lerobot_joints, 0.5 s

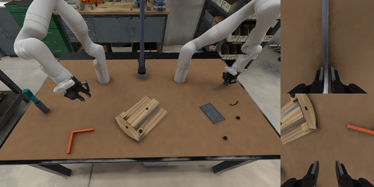R joints -28 19 -19 103 -12 66 38, 430 -330 231, -6 30 -95, 38 -88 -30, 33. L joints -50 40 39 121 -46 35 8, 143 695 33, 0 0 -100, -92 -39 0, 11. Camera 879 -33 772, -65 1 -76, 2 100 0
{"right_j1.pos": -27.8, "right_j2.pos": 19.2, "right_j3.pos": -18.7, "right_j4.pos": 102.6, "right_j5.pos": -11.7, "right_j6.pos": 65.9, "right_j7.pos": 37.9, "right_grip.pos": 39, "left_j1.pos": -49.7, "left_j2.pos": 40.5, "left_j3.pos": 38.9, "left_j4.pos": 120.9, "left_j5.pos": -45.8, "left_j6.pos": 34.5, "left_j7.pos": 8.4, "left_grip.pos": 12}

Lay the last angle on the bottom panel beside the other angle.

{"right_j1.pos": -27.8, "right_j2.pos": 19.2, "right_j3.pos": -18.7, "right_j4.pos": 102.6, "right_j5.pos": -11.7, "right_j6.pos": 65.9, "right_j7.pos": 37.9, "right_grip.pos": 39, "left_j1.pos": -50.3, "left_j2.pos": 40.9, "left_j3.pos": 38.0, "left_j4.pos": 121.2, "left_j5.pos": -46.7, "left_j6.pos": 33.6, "left_j7.pos": 9.2, "left_grip.pos": 12}
